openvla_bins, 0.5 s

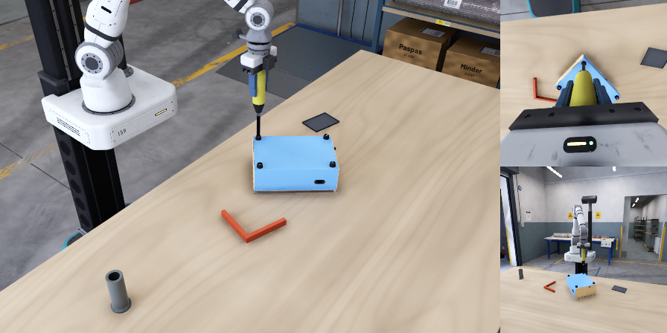R 25 -226 1483, 0 80 60, 62 -47 63, 38. Base. Camera 978, 0 -80 -60

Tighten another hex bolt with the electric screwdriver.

128 129 127 128 128 128 64 128 128 128
